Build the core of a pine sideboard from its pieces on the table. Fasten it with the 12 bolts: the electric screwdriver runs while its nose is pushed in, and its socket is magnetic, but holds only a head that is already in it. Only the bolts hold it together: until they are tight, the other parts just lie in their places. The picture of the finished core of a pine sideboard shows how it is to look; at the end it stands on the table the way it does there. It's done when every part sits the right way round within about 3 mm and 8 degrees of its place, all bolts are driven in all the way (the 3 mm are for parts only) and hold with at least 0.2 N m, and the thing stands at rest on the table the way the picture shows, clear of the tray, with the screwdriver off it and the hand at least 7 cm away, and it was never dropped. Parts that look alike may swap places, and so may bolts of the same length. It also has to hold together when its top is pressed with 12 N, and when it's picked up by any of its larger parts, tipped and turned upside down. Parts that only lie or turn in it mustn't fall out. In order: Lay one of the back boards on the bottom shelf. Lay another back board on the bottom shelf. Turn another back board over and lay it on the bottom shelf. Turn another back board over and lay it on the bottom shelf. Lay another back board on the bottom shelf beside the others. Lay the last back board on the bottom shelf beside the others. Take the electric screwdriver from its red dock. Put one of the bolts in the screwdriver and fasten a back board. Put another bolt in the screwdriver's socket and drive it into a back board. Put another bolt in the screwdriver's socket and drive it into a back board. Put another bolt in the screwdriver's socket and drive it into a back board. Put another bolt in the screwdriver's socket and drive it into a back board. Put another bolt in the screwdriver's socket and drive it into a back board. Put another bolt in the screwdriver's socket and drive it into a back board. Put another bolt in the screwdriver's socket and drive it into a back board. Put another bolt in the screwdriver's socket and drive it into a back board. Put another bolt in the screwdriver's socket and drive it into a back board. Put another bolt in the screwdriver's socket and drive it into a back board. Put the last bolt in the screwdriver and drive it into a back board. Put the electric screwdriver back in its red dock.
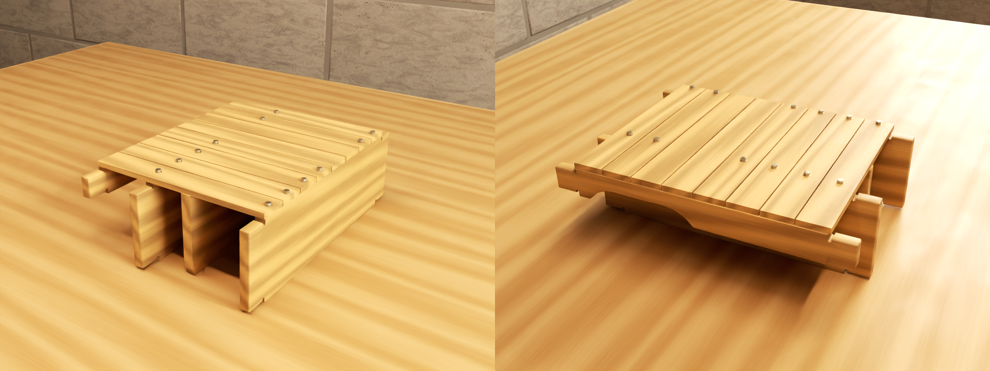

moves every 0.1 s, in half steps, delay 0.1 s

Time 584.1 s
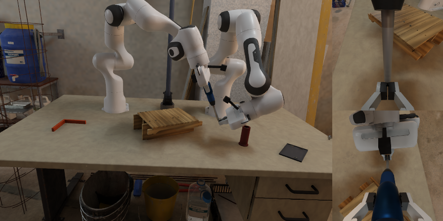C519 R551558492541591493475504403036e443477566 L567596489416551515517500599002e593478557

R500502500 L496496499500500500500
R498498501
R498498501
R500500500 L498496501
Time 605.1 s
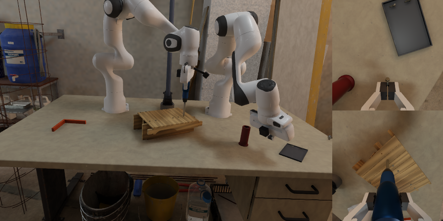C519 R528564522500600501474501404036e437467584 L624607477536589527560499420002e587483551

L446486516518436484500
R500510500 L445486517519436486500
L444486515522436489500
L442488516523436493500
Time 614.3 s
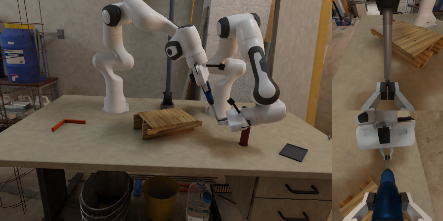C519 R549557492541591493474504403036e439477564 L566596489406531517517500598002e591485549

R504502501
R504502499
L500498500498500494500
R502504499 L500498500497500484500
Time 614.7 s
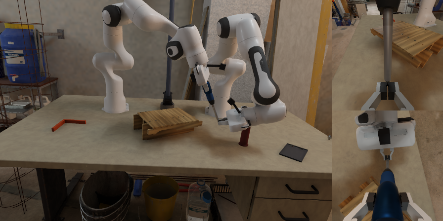C519 R550557492541591493474504403036e440477564 L566596490407533517517500598001e591484549

R502506499 L500496500495500478500
R502508499 L500496500495500476500
R502510499 L502496499495500478500
R504510499 L500496500497500484500
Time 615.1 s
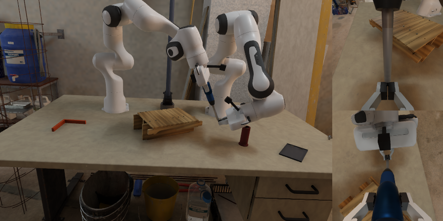C519 R550558492541591493475504403036e440477563 L567596489413547515517500599001e590479555

R504510499 L500496500499500490500
R504508499
R502504499
R500500500
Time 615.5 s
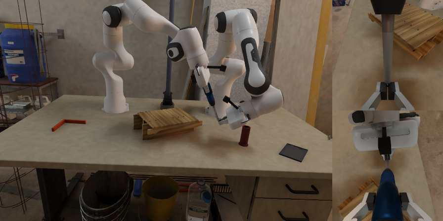C519 R551558492541591493475504403036e440478563 L567596489416552515517499599002e589478557

R498498501 L496496499
R498498501
hold
R500500500
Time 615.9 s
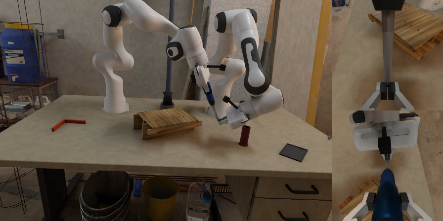C519 R550557492541591492474503403036e440477564 L567596489416551515517499599002e589478557

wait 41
R500500500
R500498500 L500500500500500500514
L500500500500500500508
R500498500
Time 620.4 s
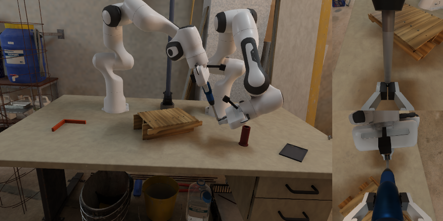C519 R550557493541591492474503403036e440477564 L567596489415551515517500599004e589478557

hold
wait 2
L502500499
L510494499
R500496500 L520488498500502500500
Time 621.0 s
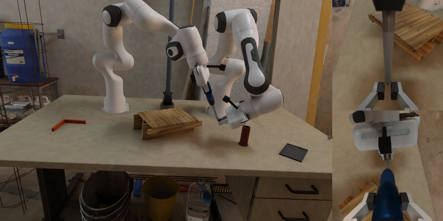C519 R550557492541591492474503403036e440477564 L567595489416551515517499599010e589478557

R494488502 L536484495499510496500
R487478506 L549482497498522494500
R472472523501500502500 L560488498495542491500
R458476546501498504500 L563500502493558485500
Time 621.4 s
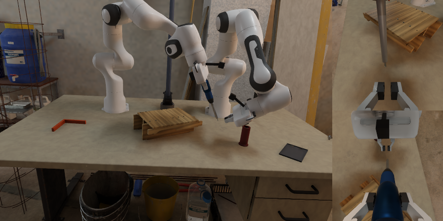C519 R547554495540591493474504403036e438474568 L577592489421555528533501594010e592479555

R446486569501498504500 L564508504493564483500
R438500584502500506500 L564510504491564484500e484528469
R433508589500500508500 L564512505490566486500
R432510592500500508500 L564514505488566487500
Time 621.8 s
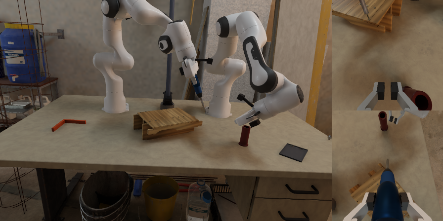C519 R534553511538592493475503403036e434466588 L591594490448566555573501568010e589484549

R432510592502500508500 L566514503486566488500
R434508591502500508500 L563514502484566490503
R432504592502500508500 L563516502483566493503
R432502592502500508500 L565516501482566495503
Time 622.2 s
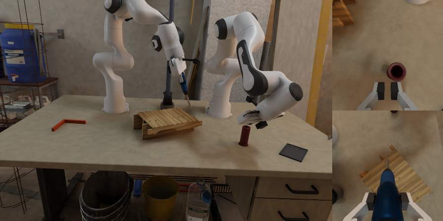C519 R520555531534594494475503403036e430464615 L606597490482575563596501527013e588485549

R431502590502500508500 L563516500482566495496
R433504589502500508500 L563516500480566498500
R441508581502500508500 L563516500482566501500
R450512568 L565514499480566504500
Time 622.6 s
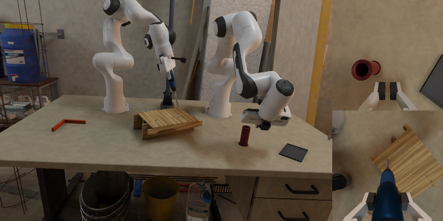C519 R506556549529595494474502403036e420470638 L620600490511583554598501478007e588482552

R468514545502500506500 L563516500481566506500
R482514524 L562514498481564508500
R492510509 L560516498484564509500
R499504502 L560516498485566511500
